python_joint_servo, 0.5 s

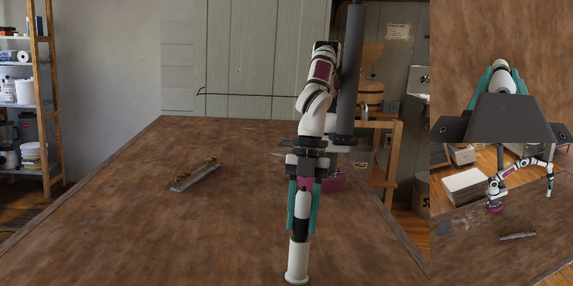R joints -77 55 59 -16 59 -16, 139 580 120, 6 26 -96, 97 -23 0, 30. Camera 251 1308 470, 8 -96 -25, -100 -9 2
arm.servo_j([-1.338, 0.958, 1.022, -0.274, 1.032, -0.278])
arm.gripper.move(0.030)

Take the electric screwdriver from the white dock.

arm.servo_j([-1.336, 0.940, 1.013, -0.284, 1.065, -0.290])
arm.gripper.move(0.000)
